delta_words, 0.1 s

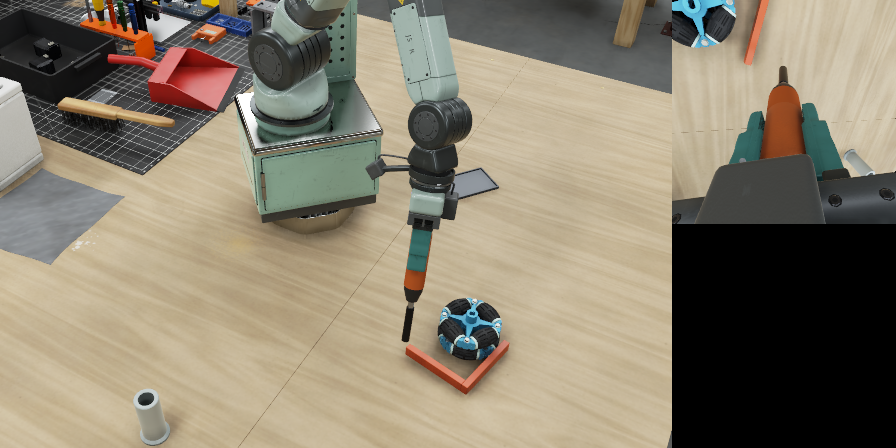R 130 846 876, -10 95 -29, -17 -31 -94, 33. Camera 1082, 0 66 75, 100 0 0

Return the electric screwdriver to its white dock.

R left 49 up 6 near 18 tipaway 1 cw 11 tipright 3 close 10
